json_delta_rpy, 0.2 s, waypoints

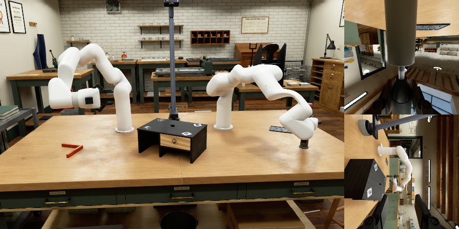R 390 -350 298, -26 97 0, 0 0 100, 52. L 437 683 167, -85 52 -4, -52 -86 0, 36. Camera 1756 -84 585, -96 4 -27, 5 100 -1

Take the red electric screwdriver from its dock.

{"right": {"position": {"x": -0.1, "y": 0.0, "z": 0.0}, "rotation": {"roll": 0.1, "pitch": 0.0, "yaw": 0.0}}, "left": {"position": {"x": 0.0, "y": 0.1, "z": 33.0}, "rotation": {"roll": 0.1, "pitch": 0.0, "yaw": 0.1}, "grip": 0.00}}
